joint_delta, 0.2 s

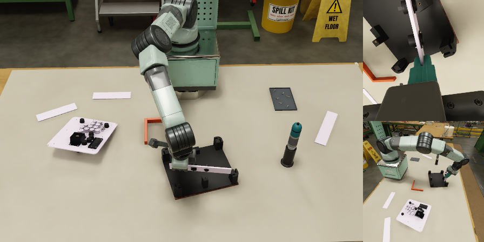R joints 20 74 45 57 -40 81 -64, 570 -38 129, -31 3 -95, 94 -12 -31, 3. Camera 1419 -57 1168, -71 2 -70, 2 100 0

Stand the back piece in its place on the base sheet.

R510458504602433373459497
